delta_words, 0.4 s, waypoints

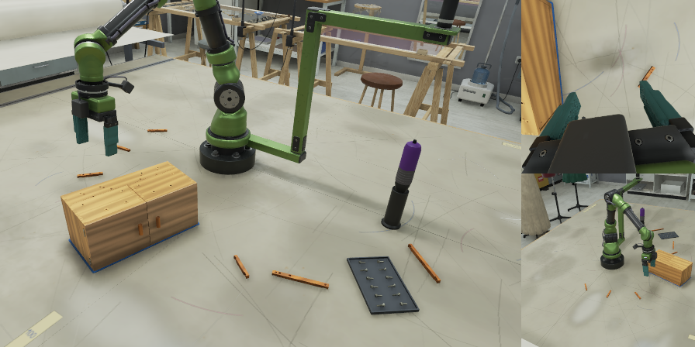R -369 447 858, -5 100 -8, -85 0 52, 93. Camera 1348, 3 51 86, 100 -6 0

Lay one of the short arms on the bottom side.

R left 14 down 16 away 64 tipnear 3 cw 29 tipleft 2 close 1
